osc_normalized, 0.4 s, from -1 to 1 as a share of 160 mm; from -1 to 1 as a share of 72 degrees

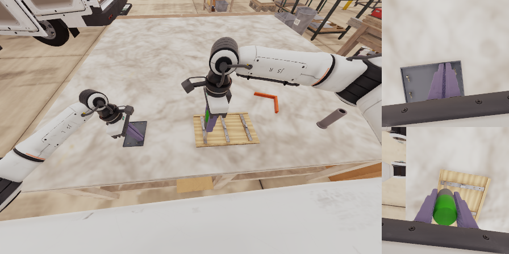R 423 -107 152, 1 2 -100, 100 -2 1, 37. L 473 205 19, 0 -24 -97, -100 2 0, 3. Base. Camera 141 -7 555, 56 -6 -82, -11 -99 0

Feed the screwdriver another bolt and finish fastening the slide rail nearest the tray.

[0.000, 0.000, 0.000, 0.000, 0.000, 0.000, 0.57, 0.005, 0.014, -0.005, 0.049, 0.001, -0.001, 0.90, 0.000, 0.000, 0.000]
